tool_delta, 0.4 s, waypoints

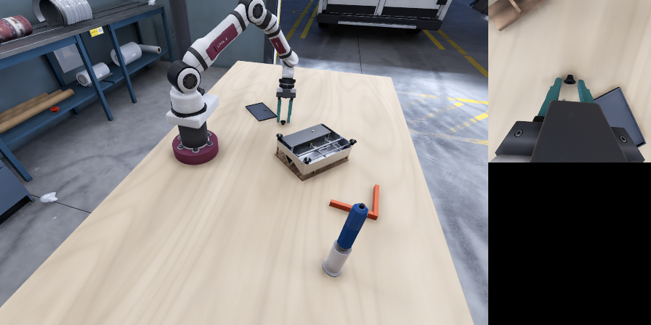R 172 573 933, -4 94 -33, -99 1 14, 33. Camera 591, 0 66 75, 100 0 0

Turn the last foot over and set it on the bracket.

R500500500500500499488
